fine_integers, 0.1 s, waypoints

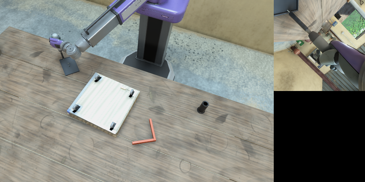R 501 -494 160, -85 -52 -3, 52 -84 -19, 0, tips 35 65 102, 19 32 75, 6 29 74, -8 26 68, -20 27 70. Base. Camera 1275 283 1107, -51 -14 -85, -35 94 5
50062,-49357,16045,19559,7552,-19968,0,3538,6533,10164,1855,3205,7451,558,2905,7366,-847,2596,6847,-1961,2720,6984,0,0,0

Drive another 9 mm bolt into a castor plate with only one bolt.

50015,-49333,16104,19584,7574,-19952,22,3493,6642,10052,1923,3101,7205,542,2902,7429,-909,2900,5347,-1727,2671,4992,-7,17,0
